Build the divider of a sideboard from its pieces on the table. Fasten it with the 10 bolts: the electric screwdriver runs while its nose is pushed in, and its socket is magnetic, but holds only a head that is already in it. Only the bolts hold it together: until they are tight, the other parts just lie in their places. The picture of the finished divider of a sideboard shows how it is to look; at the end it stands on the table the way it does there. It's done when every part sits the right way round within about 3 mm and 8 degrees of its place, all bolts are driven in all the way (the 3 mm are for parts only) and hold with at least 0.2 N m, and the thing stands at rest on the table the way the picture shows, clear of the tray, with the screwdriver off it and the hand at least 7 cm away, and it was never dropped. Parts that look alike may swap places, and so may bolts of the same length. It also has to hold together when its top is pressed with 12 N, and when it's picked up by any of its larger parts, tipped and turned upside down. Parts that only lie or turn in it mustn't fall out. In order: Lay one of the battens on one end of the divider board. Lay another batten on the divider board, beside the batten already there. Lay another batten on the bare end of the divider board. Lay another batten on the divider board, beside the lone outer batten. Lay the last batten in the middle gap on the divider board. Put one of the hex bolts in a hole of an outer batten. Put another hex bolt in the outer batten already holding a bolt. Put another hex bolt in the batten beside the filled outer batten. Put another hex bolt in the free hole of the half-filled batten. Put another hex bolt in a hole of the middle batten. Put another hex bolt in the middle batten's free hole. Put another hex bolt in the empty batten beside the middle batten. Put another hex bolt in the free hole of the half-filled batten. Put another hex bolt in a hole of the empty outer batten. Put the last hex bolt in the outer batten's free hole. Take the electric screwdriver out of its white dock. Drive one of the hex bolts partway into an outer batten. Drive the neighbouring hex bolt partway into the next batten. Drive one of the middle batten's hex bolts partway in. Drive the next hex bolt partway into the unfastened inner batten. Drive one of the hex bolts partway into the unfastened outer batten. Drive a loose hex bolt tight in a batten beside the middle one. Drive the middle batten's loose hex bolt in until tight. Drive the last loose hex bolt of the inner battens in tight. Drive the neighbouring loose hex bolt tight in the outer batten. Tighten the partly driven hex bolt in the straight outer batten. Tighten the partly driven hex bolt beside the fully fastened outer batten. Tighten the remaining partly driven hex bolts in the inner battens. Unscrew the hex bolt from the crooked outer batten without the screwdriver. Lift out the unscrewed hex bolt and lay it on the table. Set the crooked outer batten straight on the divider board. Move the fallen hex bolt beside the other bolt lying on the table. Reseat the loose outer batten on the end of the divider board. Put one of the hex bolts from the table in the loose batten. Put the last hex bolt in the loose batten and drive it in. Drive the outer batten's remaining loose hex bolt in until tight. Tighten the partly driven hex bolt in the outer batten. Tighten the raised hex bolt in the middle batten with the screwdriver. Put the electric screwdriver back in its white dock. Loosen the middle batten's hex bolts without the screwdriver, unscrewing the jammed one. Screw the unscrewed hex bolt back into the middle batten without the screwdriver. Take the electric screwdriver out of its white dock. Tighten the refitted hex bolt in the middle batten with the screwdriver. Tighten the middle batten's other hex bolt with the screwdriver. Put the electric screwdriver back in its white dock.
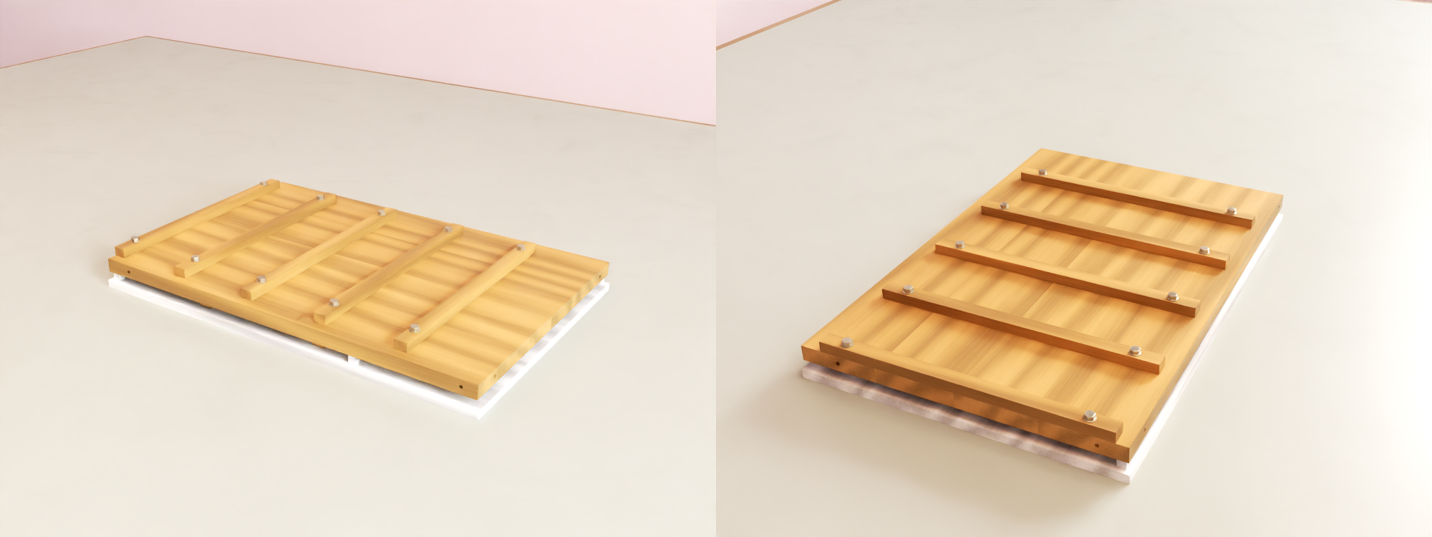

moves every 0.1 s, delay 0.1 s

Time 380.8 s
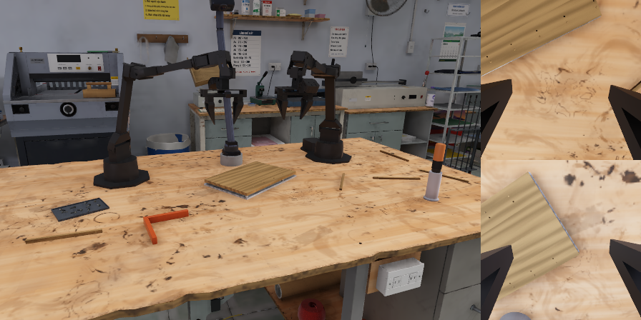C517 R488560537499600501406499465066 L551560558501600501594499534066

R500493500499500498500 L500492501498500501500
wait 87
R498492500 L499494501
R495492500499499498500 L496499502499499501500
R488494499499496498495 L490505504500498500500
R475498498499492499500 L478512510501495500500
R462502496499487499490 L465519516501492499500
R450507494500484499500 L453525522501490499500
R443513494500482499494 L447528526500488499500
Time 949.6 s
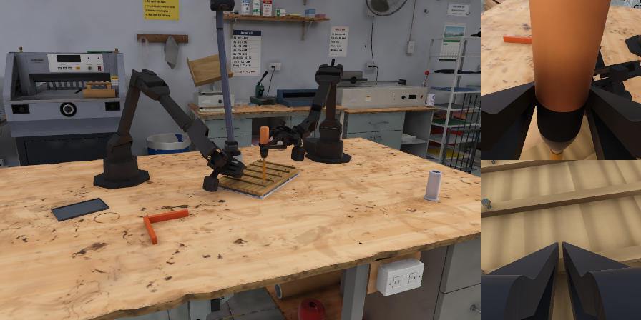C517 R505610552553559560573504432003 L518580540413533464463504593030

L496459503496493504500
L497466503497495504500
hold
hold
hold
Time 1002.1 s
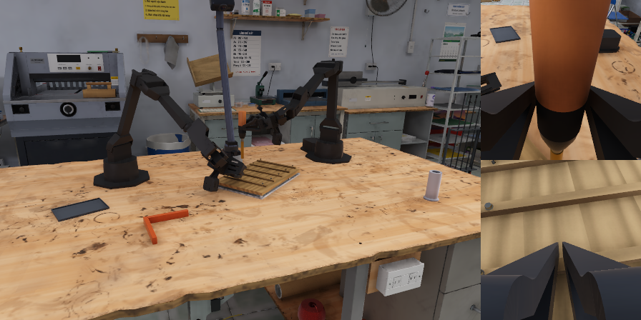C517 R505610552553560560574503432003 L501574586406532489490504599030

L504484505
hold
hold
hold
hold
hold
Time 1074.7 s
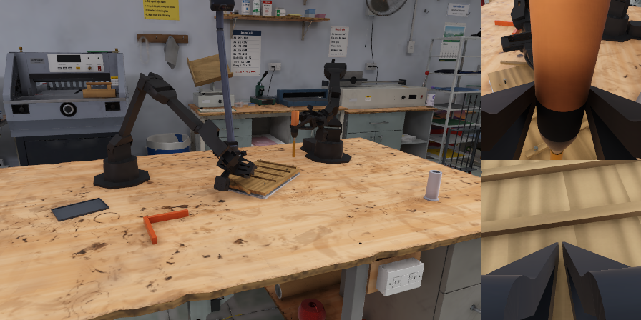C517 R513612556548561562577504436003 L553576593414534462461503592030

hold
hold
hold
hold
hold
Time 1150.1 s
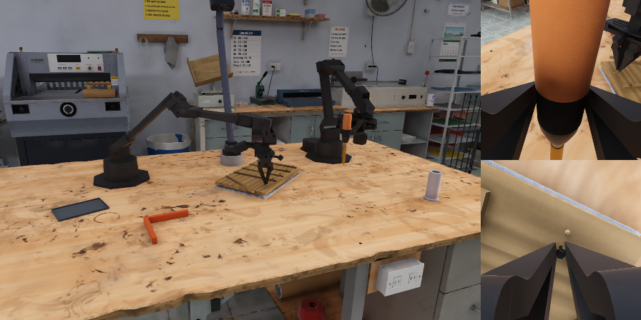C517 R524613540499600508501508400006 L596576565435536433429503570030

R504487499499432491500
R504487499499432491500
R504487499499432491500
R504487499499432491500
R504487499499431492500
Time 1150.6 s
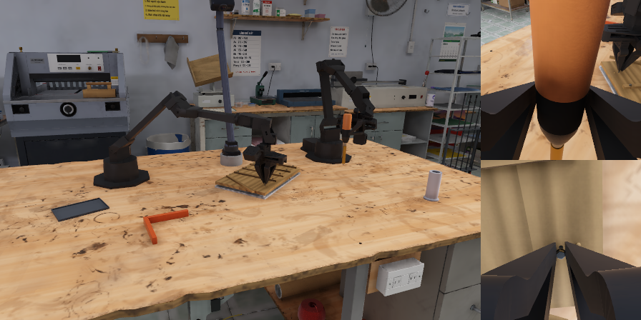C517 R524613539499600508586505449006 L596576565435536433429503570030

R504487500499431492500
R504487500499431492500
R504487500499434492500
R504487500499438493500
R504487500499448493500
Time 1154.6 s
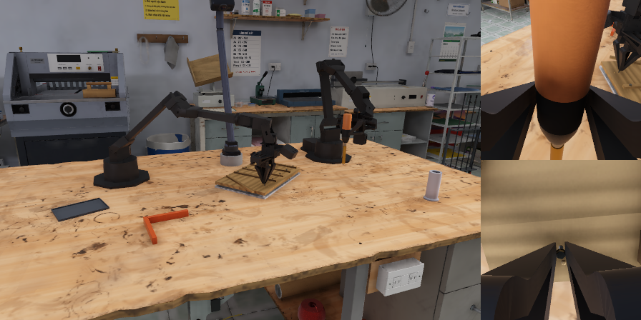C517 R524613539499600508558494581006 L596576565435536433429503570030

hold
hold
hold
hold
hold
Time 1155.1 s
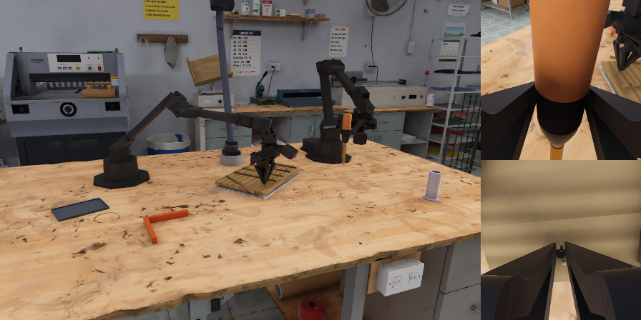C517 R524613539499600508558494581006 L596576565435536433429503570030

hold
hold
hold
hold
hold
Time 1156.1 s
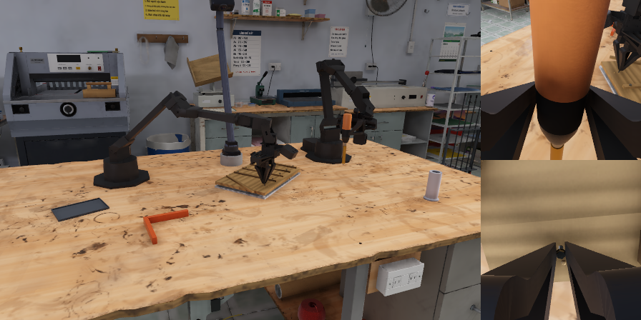C517 R524613539499600508558494581006 L596576565435536433429503570030

hold
hold
R504487499499499497515
R504487499499499497507
hold
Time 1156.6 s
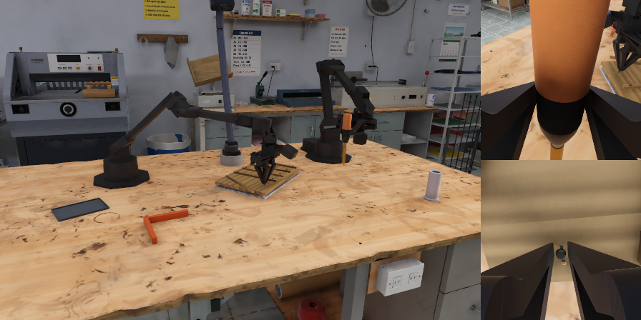C517 R524613539499600508558494581014 L596576565435536433429503570030

hold
R504487500499502497500
R504487500500510498500
R504487500500522499500
R504487500500536500500
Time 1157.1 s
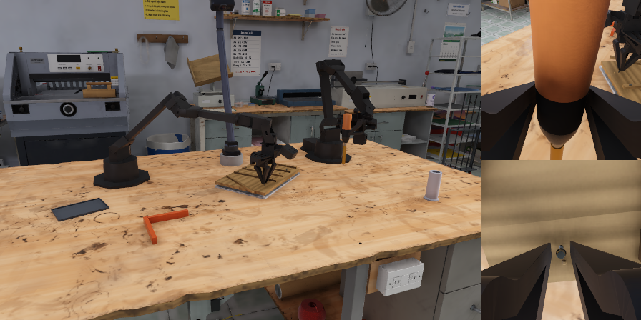C517 R524613539499600508563495578013 L596576565435536433429503570030

R504487499500548500500
R504488499500558501500
R504488499500565502500
R504488499500568502500
R503488499500569502500
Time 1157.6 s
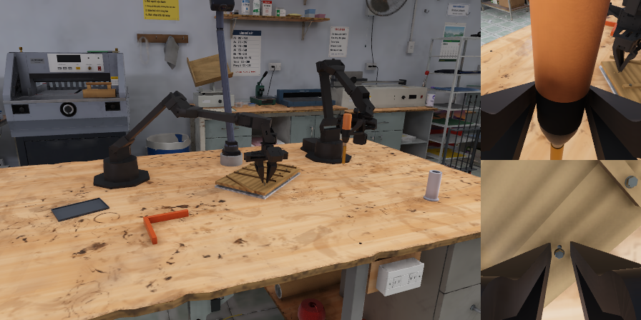C517 R524613540499600508599500511013 L596576565435536433429503570030

R503488499500568502500
R503488499500569502500
R503487499500569502500
R503487499500569502500
R503487499500568502500
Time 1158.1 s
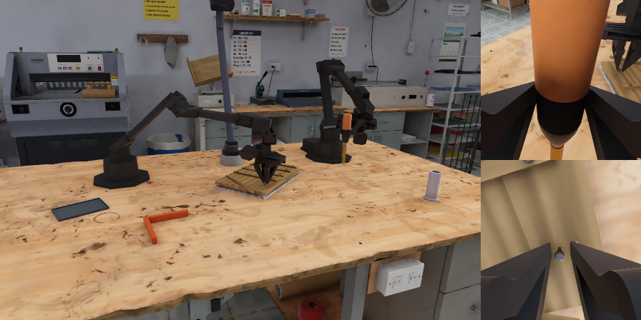C517 R524613540500600508561506421013 L596576565435536433429503570030

R503487499500568502500
R503487499500568502500
R503487499500569502500
R503487499499569502500
R503486499499569502500
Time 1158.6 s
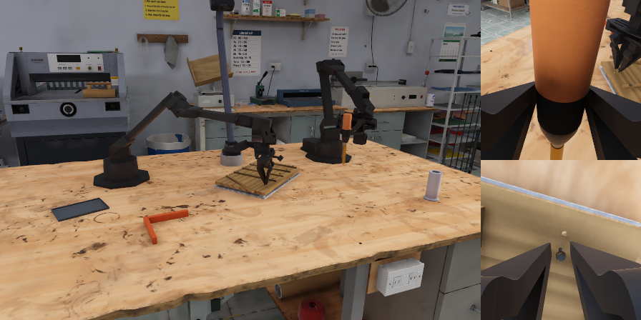C517 R524613540500600508465507407013 L596576565435536433429503570030

R503486499499569502500
R504486500500568502500
R504486500500568502500
R504486500500568502500
R504487500500569502500
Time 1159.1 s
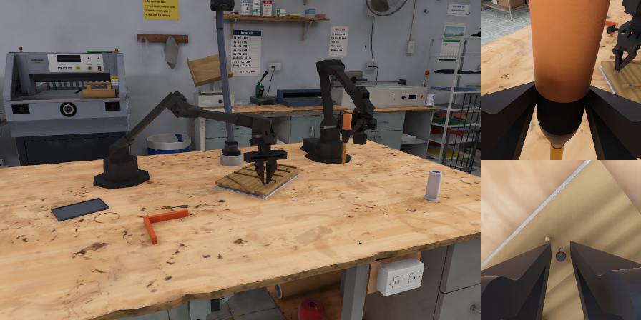C517 R524613539499600507400500492013 L596576565435536433429503570030

R504487500500569502500
R504487500500569502500
R504487500500567502500
R504487500500563502500
R504487500500556501500
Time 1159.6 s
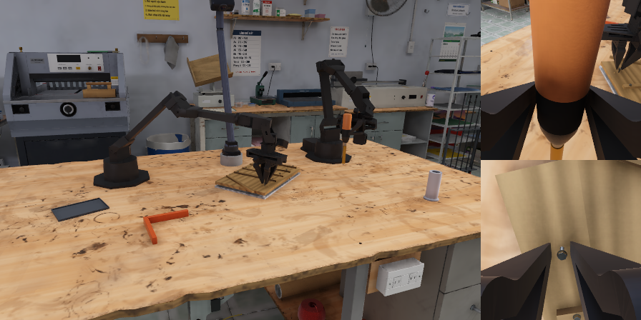C517 R524613539499600507433494574013 L596576565435536433429503570030

R504487500500545500500
R504488500499533499500
R504488500499519498500
hold
R504488500499502497487
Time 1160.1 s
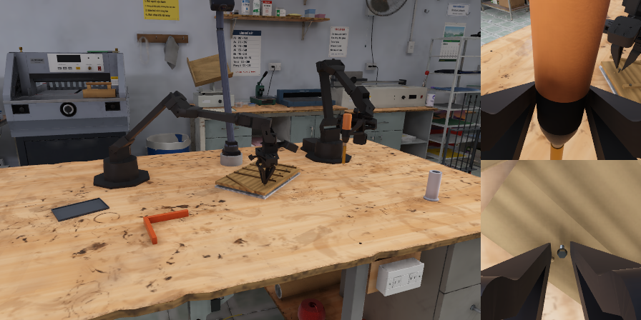C517 R524613539499600507482493598013 L596576565435536433429503570030

hold
hold
hold
hold
R503488499499494497500
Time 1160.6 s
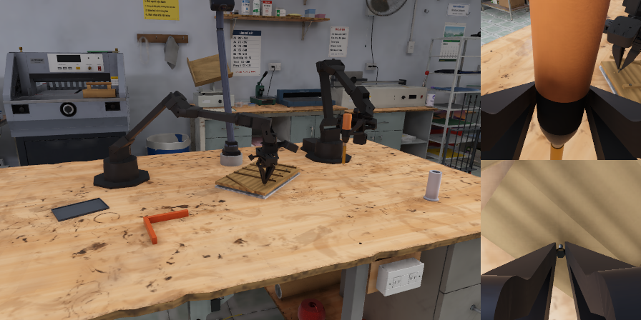C517 R524613540499600507482493598006 L596576565435536433429503570030

R503487499499485496500
R503487499499471495500
R503487499499458494500
R503487499499446494500
R503487499499438493500
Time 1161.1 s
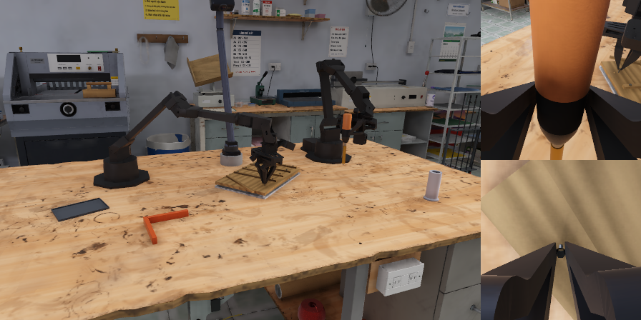C517 R524613540499600507449493586006 L596576565435536433429503570030

R503487499499434493500
R503487498499432492500
R503487498499432492500
R504487498499431492500
R504487498499432492500
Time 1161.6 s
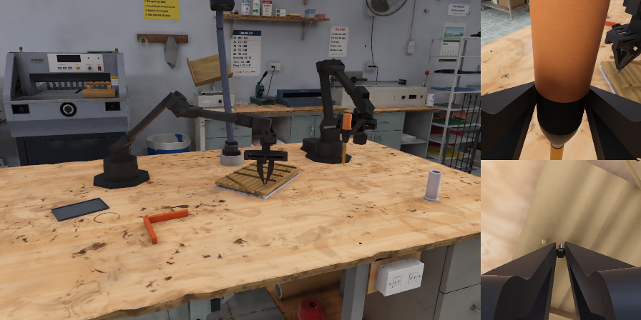C517 R524613540499600507400499504006 L596576565435536433429503570030

R504488498499432492500
R504488498499432491500
R505488498499431491500
R505488498499431491500
R505488498499432491500
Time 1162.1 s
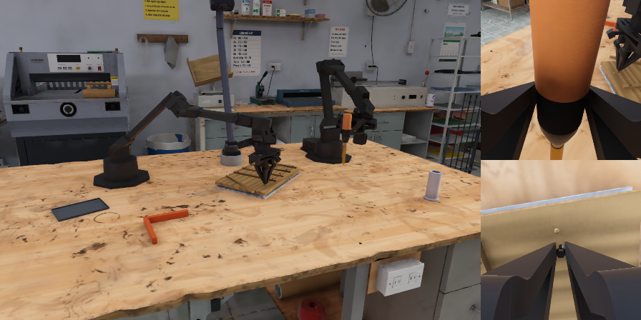C517 R524613540499600508445506417006 L596576565435536433429503570030

R505488498499432491500
R505488499499432491500
R505488499499431491500
R505488499499432491500
R505488500499432491500
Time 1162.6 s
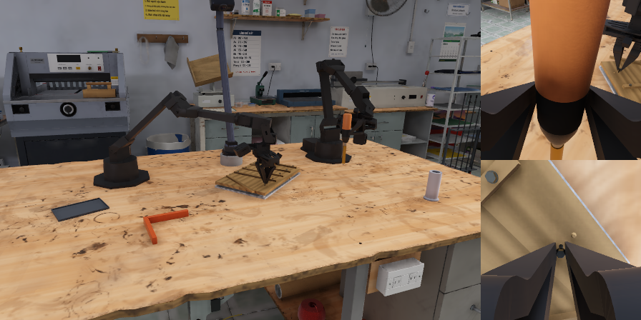C517 R524613540499600508542507410006 L596576565435536433429503570030

R505488500499431491500
R505488500499431491500
R504488500499432492500
R504488500499432492500
R504488500499432492500
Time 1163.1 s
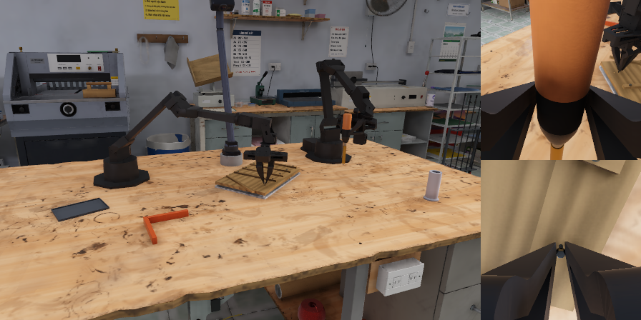C517 R524613539499600508599501489006 L596576565435536433429503570030

R504488500499434492500
R504488500499438493500
R503488500499449494500
R503488500499461495500
R503488500499475496500
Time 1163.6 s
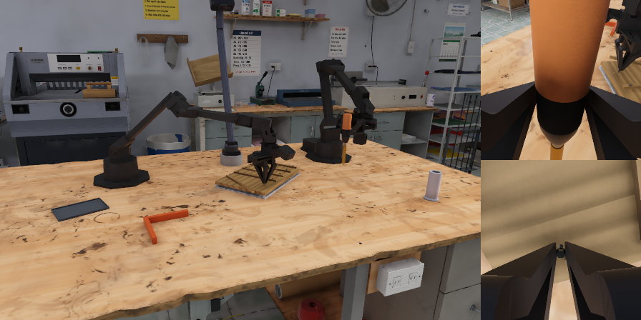C517 R524613539500600508567495574006 L596576565435536433429503570030

hold
hold
hold
hold
hold
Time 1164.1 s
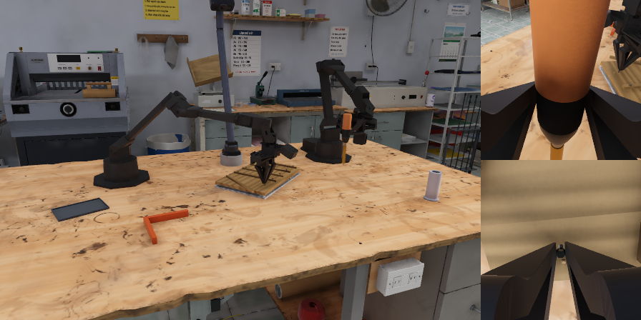C517 R524613539500600508559494581006 L596576565435536433429503570030

hold
hold
hold
hold
R503488500500499497514
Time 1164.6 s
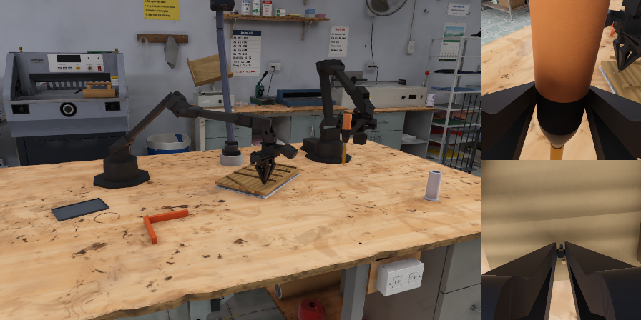C517 R524613539500600507559494581006 L596576565435536433429503570030

R503488500500499497507
hold
hold
R503488499499504498500
R503488499499512498500
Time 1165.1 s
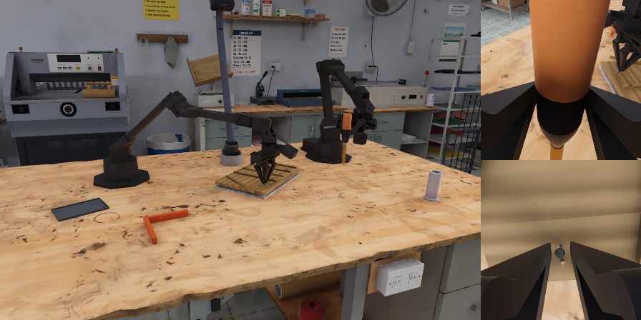C517 R524613540500600508558494581013 L596576565435536433429503570030

R503488499499525499500
R503488500500538500500
R503488500500550501500
R503488500500559502500
R503488500500565502500
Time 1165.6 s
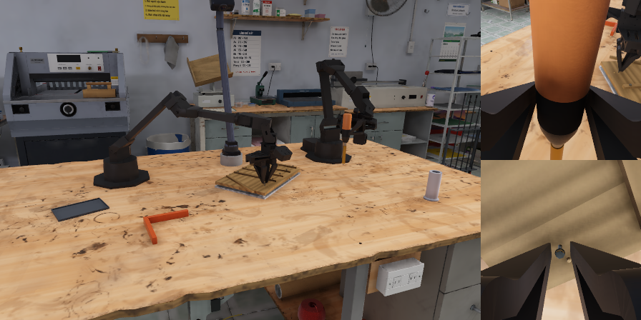C517 R524613539500600508589497545013 L596576565435536433429503570030

R503488499500567502500
R503488499500568502500
R504488499500568502500
R504488499500569502500
R503488499500569502500
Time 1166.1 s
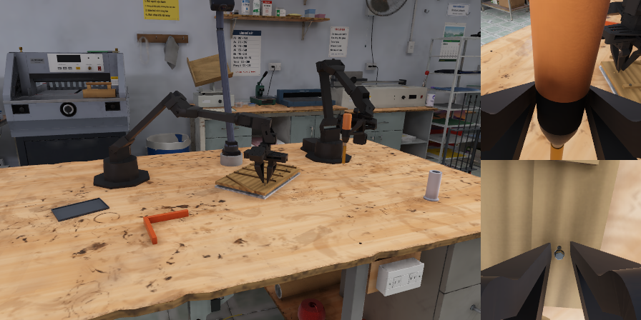C517 R524613539500600508580505440013 L596576565435536433429503570030

R503488499500569502500
R503488499500569502500
R503487499500569502500
R503487499500569502500
R503487499500569502500
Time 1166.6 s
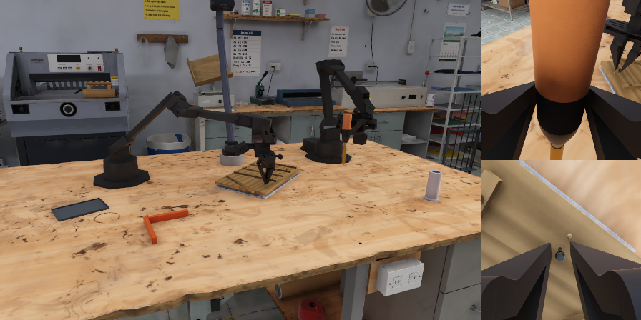C517 R524613539500600508501508400013 L596576565435536433429503570030

R503487499500569502500
R503487499500569502500
R503487500500568502500
R503487500500568502500
R503487499500568502500
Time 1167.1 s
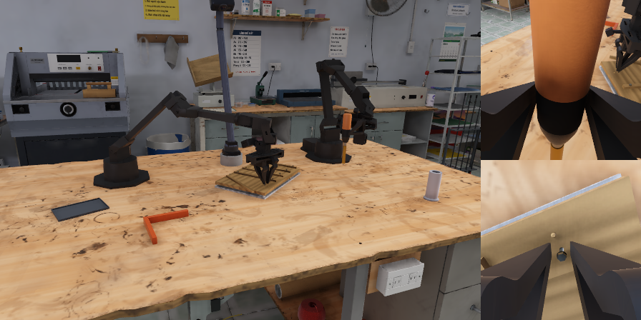C517 R524613539500600508415504448013 L596576565435536433429503570030

R503487499500569502500
R503487499500568502500
R503487499500569503500
R503487499500569503500
R504487499500567502500
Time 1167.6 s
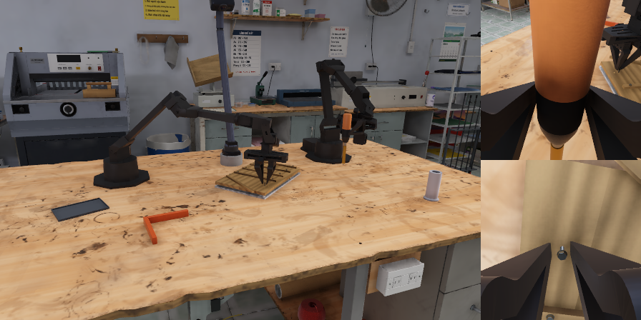C517 R524613539499600508411496546013 L596576565435536433429503570030

R504488499499562502500
R504488499499554501500
R504488499499543500500
R504488500499529499500
R504488500499516498500
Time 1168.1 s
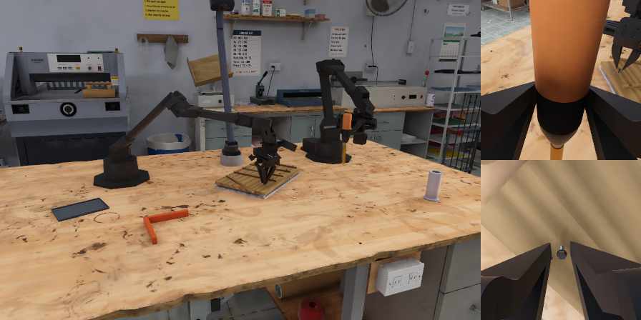C517 R524613539499600507473493596013 L596576565435536433429503570030

hold
hold
hold
R504488500500500497487
hold
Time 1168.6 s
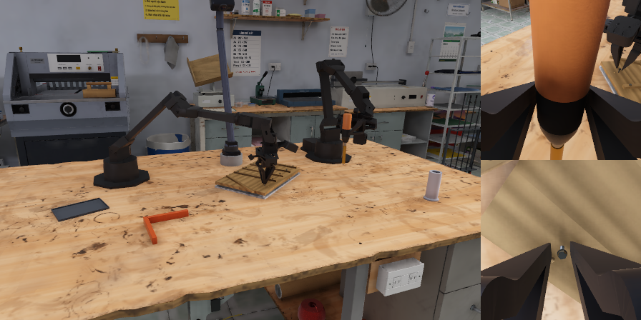C517 R524613539499600507483493598011 L596576565435536433429503570030

hold
hold
R504488499499499497500
R504488499499492497500
R504488499499482496500
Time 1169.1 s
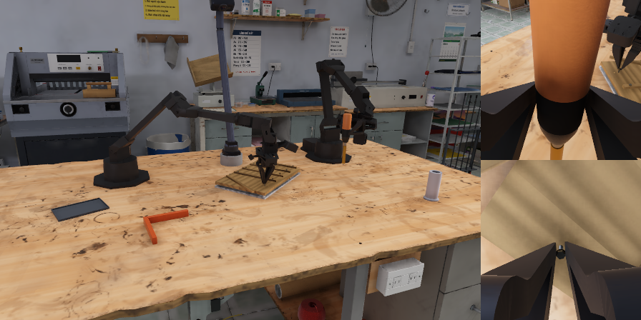C517 R524613540499600508481492598006 L596576565435536433429503570030

R504488499499468495500
R504488499499455494500
R504488499499444493500
R504488499499437493500
R504488499499433492500
